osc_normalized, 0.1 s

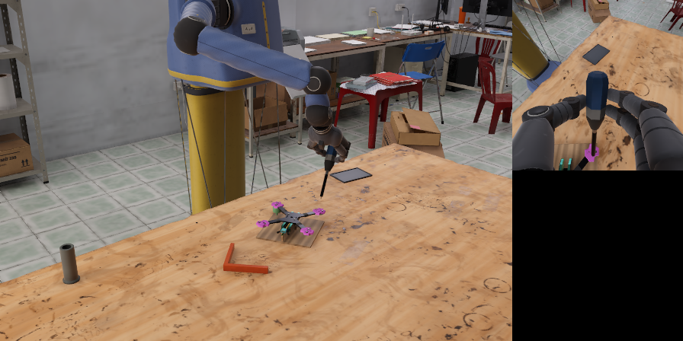R 820 -286 227, -27 63 -73, 92 38 -1, 28, tips 0 -28 176, 15 22 178, -15 22 178. Base. Camera 1926 -1694 893, -67 64 -38, 69 72 0

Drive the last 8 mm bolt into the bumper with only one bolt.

[0.017, -0.063, 0.020, 0.119, 0.027, -0.155, 0.83, 0.000, 0.000, 0.000, 0.000, 0.000, 0.000, 0.000, -0.005, -0.010, 0.000, 0.000, 0.000]
